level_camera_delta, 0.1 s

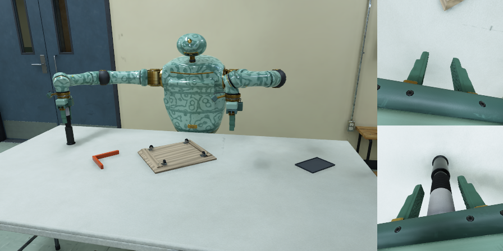R -673 435 1518, 0 100 0, -2 0 100, 60. L 190 410 1257, 1 100 -1, 22 1 97, 40. Base. Camera 578, -1 30 95, 100 2 0

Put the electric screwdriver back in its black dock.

R499479500500500500500 L500500500 B500500500
